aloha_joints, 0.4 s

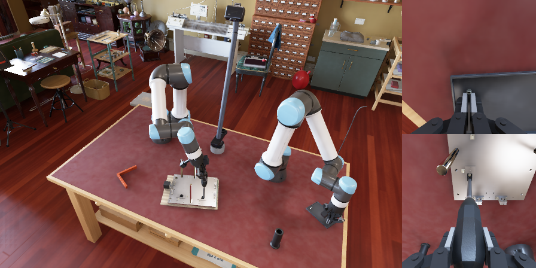R joints 34 18 92 115 71 -75, 457 100 216, -11 32 -94, -94 -34 0, 32. L joints -74 8 135 143 90 68, 294 764 28, 0 0 -100, -61 -79 0, 2. Camera 1371 488 1252, -72 -33 -61, -42 91 2
[-1.295, 0.140, 2.360, 2.487, 1.568, 1.191, 0.02, 0.585, 0.313, 1.607, 2.006, 1.231, -1.315, 0.37]

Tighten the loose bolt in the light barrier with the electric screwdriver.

[-1.295, 0.142, 2.361, 2.490, 1.569, 1.191, 0.00, 0.585, 0.316, 1.616, 2.020, 1.230, -1.315, 0.26]
